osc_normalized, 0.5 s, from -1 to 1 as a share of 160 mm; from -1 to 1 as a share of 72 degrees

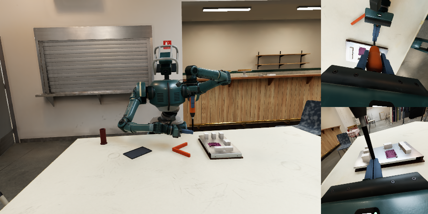R 451 103 96, 0 98 -18, 100 0 0, 0. L 452 110 268, -1 1 -100, -100 5 1, 34. Base. Camera 1565 -147 467, -98 6 -18, 6 100 -4

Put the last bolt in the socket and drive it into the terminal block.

[0.001, -0.002, -0.008, 0.004, 0.000, 0.000, 0.72, 0.000, 0.000, 0.000, 0.000, 0.000, 0.000, 0.99, 0.000, 0.000, 0.000]
